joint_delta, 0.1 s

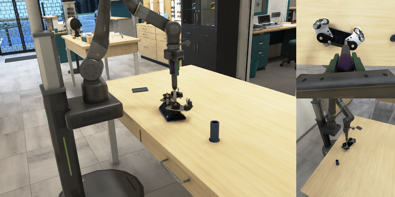R joints 21 27 95 0 58 -28, 437 -217 253, 0 0 -100, 11 -99 0, 35. Torso joints 480. Base. Camera -254 -1373 619, 39 85 -35, 90 -44 -7

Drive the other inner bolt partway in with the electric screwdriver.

R500503502500497500490
